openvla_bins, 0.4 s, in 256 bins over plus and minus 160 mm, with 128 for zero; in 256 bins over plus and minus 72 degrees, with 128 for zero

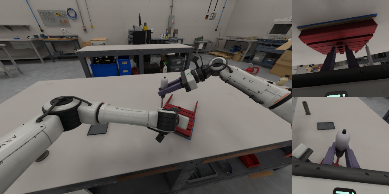R 81 -31 516, -81 36 46, 21 -56 80, 30. L 167 103 541, 40 11 91, -86 -29 41, 32. Base. Camera 456, 0 -82 -57

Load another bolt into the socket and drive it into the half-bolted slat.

127 131 130 128 128 128 39 128 128 128 128 128 128 0 128 128 128
